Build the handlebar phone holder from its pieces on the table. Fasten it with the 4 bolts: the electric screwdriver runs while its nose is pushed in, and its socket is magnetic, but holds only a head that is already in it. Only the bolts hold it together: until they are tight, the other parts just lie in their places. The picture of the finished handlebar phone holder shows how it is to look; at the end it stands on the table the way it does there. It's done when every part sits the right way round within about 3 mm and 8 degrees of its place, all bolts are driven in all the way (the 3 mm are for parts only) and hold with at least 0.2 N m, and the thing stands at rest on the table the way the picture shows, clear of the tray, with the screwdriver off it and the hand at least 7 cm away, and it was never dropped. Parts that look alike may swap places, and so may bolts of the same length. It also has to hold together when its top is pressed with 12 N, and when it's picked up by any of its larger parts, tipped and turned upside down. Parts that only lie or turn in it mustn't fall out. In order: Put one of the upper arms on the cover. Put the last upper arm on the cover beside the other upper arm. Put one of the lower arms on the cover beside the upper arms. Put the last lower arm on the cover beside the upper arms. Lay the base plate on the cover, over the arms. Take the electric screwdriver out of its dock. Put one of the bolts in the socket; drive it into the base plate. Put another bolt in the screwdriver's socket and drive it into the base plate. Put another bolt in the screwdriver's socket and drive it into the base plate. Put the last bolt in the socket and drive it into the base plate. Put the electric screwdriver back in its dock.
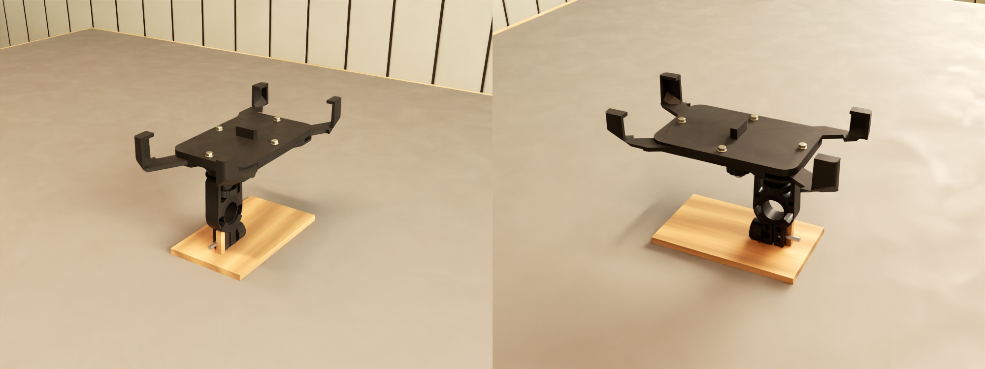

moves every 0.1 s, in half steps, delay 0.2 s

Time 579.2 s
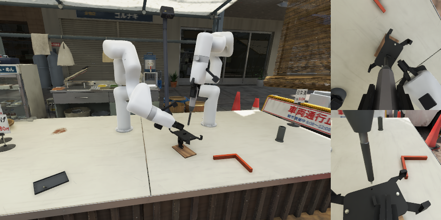C517 R518584448588545516519500402000e431484507 L533542458491600498454494411030e585481555

R522518504 L488514508504482491500
R519518505 L495518502502488494500
R517516505 L497520501
R518516503 L499520502501500498500
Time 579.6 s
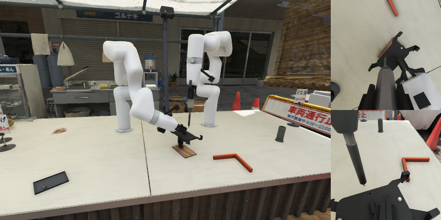C517 R522588449588544517519500402000e434485503 L530545460499600500467500406030e583481553

R516512502 L500516500
R514510503 L498514499
R508506501 L500510500
R506504502
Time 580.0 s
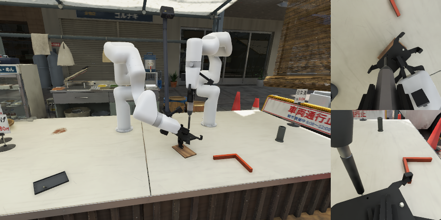C517 R526591449588544517519500402000e435487500 L530549460500600500467500406030e582481552

L500498500
L500498500
hold
hold
hold
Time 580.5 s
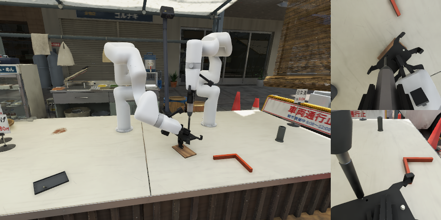C517 R526591449588544517519500402000e436487500 L530550460500600500467500406030e582481552

hold
hold
hold
hold
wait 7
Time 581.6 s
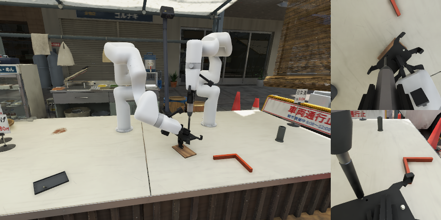C517 R526591449588544517519500402000e436487500 L530550460500600500467500406030e583481552

hold
hold
hold
hold
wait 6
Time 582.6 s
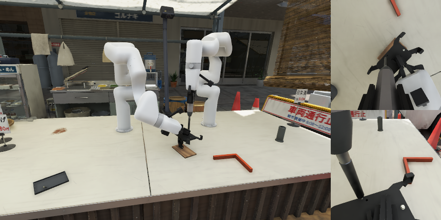C517 R526591449588544517519500402000e436487500 L530550460500600500467500406030e583481552

hold
L501498498
L502498494
L504500491
L506502491
L502504494
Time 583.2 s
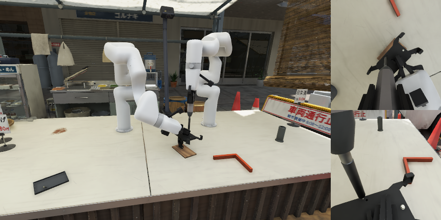C517 R526591449588544517519500402000e436487500 L531550459500600500467500406030e582481552

L501504498
L500504500
L500502500
L500500500
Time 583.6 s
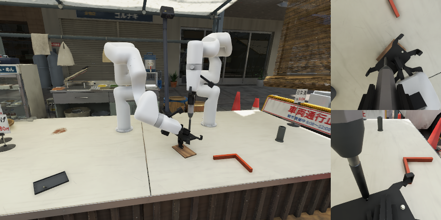C517 R526591449588544517519500402000e436487500 L531551458500600501467501406030e582481551

L500502500
L500502500
L499502502
L499502502
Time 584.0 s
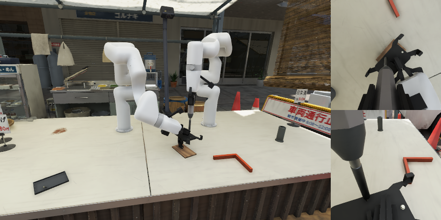C517 R526591449588544517519500402000e436487500 L531552458500600500467500406030e582481551

L499504502
L500504500500500500500
hold
hold
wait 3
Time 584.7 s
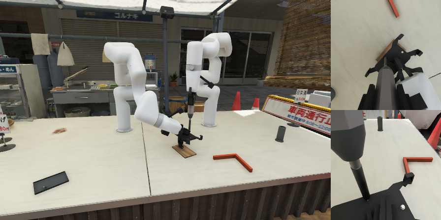C517 R526591449588544517519500402000e436487500 L531552458500600500467500406030e582481551

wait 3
L500502500
L500498500
L499498502
L501496503
L499496502
hold
L500498500
L500500500
L500502500
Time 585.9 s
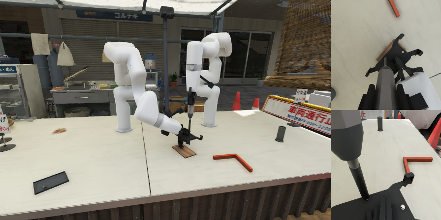C517 R526591449588544517519500402000e436487500 L531551458500600500467500406030e582481552

L500502500
hold
L500500500
hold
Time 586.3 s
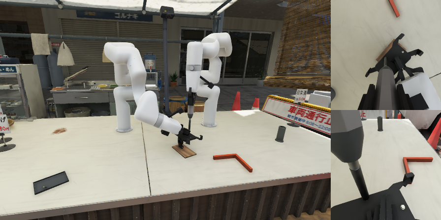C517 R526591449588544517519500402000e436487500 L531552458500600500467500406030e582481552

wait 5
L500500500
hold
L499502502
L499502502
L501504503
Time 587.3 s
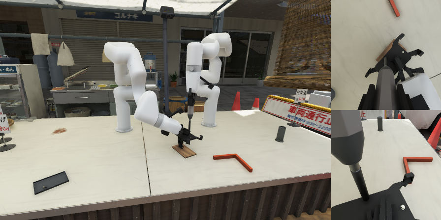C517 R526591449588544517519500402000e436487500 L531553458500600500467500406030e582481552

L501506503
L503508503
L503510503
L503512503
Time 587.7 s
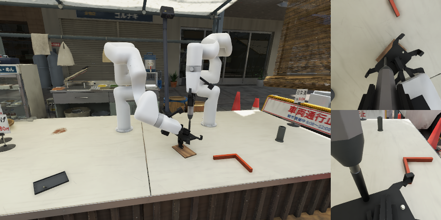C517 R526591449588544517519500402000e436487500 L531553459500600500467499406030e582481552

L501514503
hold
L501512503
L501512503
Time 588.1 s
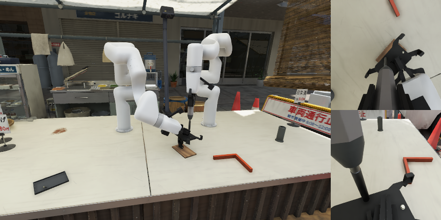C517 R526591449588544517519500402000e436487500 L531554459499600499467499406030e583481552

hold
hold
L501512503
hold
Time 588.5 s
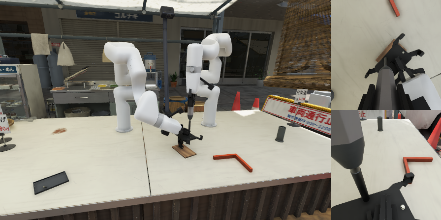C517 R526591449588544517519500402000e436487500 L531554459499600499467499406030e583481552

hold
hold
hold
hold
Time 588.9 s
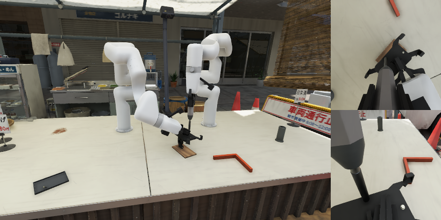C517 R526591449588544517519500402000e436487500 L531554459500600499467499406030e582481552

hold
hold
hold
hold
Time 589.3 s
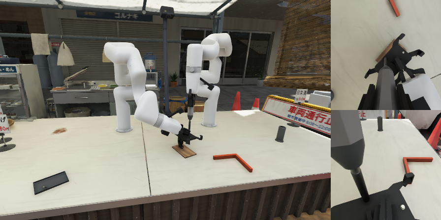C517 R526591449588544517519500402000e436487500 L531554459500600499467499406030e582481552

hold
R500504500
R501506498 L502510501
R501506498 L502512501
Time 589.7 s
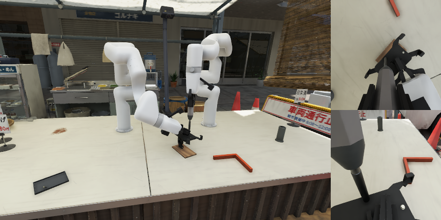C517 R526591449588544517519500402000e436487500 L531554459499600499467499406030e583481552

R500504500
hold
R499506502
hold
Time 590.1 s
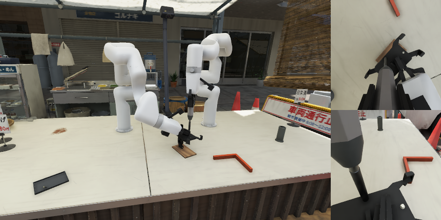C517 R526592449588544517519500402000e436487499 L531554459499600500467499406030e582481552

R499508504
hold
L501512503
hold
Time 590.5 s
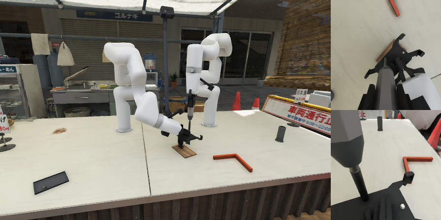C517 R526592449588544517519499402000e436487499 L531554459499600500467499406030e582481552

hold
hold
L502512501
hold
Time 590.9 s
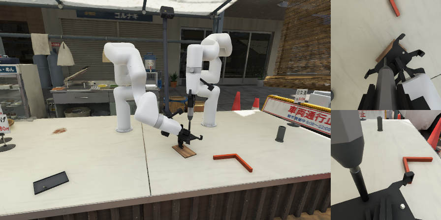C517 R526592449589543516519499402000e436487499 L531555459499600499467499406030e582481552

hold
hold
L501512503
hold
